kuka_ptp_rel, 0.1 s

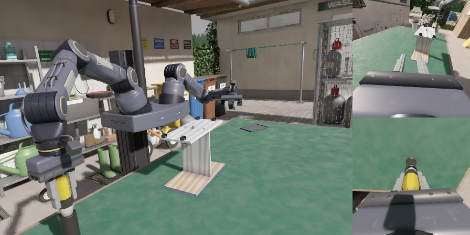R joints 64 55 26 47 -36 68 -50, 395 -695 141, 0 0 -100, 14 -99 0, 33. L joints 86 103 85 112 124 -48 -67, 438 146 206, 34 -92 -19, -94 -35 0, 32. Torso joints 594. Base. Camera 929 -908 436, -61 76 -23, 79 61 -7

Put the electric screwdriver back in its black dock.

R: PTP_REL {A1 0.00, A2 0.08, A3 -0.03, A4 -0.03, A5 0.00, A6 -0.06, A7 -0.02}
R: GRIP(0.0)
